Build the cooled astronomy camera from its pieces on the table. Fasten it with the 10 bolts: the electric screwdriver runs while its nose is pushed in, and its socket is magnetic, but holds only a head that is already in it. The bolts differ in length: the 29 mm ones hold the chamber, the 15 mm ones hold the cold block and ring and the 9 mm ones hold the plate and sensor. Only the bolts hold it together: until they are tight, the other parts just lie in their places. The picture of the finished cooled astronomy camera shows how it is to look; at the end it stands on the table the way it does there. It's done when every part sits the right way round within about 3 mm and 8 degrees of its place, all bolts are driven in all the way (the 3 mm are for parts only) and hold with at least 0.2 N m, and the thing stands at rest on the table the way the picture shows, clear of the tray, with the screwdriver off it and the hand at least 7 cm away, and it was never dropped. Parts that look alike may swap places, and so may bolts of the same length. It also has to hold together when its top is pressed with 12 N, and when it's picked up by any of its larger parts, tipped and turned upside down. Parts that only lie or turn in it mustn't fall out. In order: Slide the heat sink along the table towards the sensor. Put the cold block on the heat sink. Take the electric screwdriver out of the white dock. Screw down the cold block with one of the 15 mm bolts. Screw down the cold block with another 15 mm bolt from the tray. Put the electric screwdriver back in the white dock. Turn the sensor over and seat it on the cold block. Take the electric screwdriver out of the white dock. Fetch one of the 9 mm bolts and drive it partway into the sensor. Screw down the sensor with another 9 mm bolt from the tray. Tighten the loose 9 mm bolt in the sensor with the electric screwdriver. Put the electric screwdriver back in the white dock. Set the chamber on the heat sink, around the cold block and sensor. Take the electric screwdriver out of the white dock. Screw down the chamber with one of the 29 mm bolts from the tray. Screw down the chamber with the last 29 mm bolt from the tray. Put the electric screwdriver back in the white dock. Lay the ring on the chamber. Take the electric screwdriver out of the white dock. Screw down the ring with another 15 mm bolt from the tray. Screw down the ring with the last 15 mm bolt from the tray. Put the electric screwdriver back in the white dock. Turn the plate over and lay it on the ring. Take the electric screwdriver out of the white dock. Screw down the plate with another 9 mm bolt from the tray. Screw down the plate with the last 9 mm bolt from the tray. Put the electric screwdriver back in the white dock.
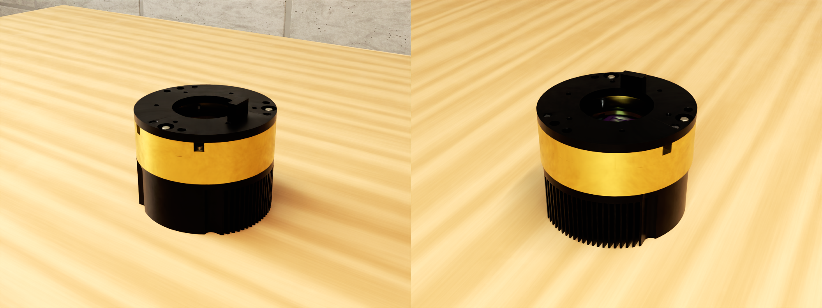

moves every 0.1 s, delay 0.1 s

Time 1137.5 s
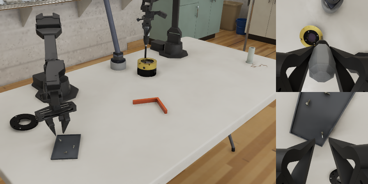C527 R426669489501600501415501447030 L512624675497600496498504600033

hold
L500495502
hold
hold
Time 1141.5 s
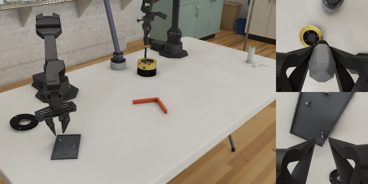C527 R426669489500600501415501447030 L512625675496600496498504600033

L499497501
hold
hold
hold
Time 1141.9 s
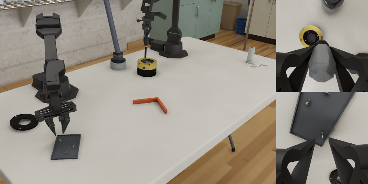C527 R426669489500600501415501447030 L512625675496600495498504600033

hold
hold
hold
hold
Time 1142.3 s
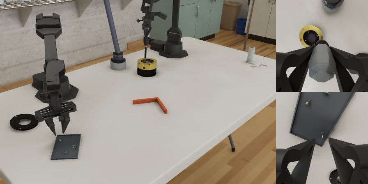C527 R426669489500600501415501447030 L512625675496600495498504600033

hold
L499497501
hold
hold
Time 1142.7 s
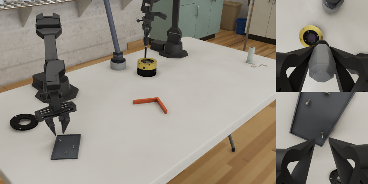C527 R426669489500600501415501447030 L512626675496600495497504600033

hold
L499496501
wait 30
L499495501
L499488500498500502500
L498479500497500502500
L499475499
L499475497498500502500
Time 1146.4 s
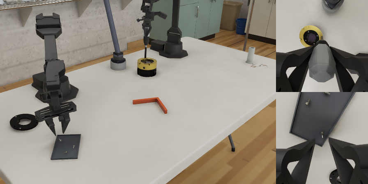C527 R426669489500600501415501447030 L512624675496600495497505600033

L501473492498500504500
L504472486497500506500
L509478473496499510500
L514484460494498514500
